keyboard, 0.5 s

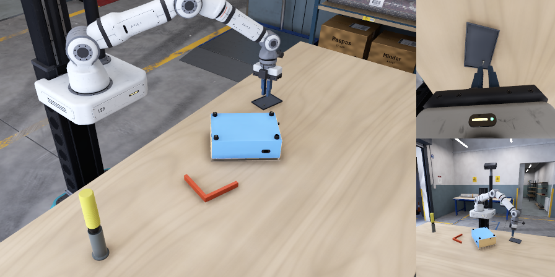R 241 912 1533, 1 99 -11, 80 -7 -59, 11. Base. Camera 978, 0 60 80, 100 0 0

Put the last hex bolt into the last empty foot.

> d4 f31 w3 i5 e12
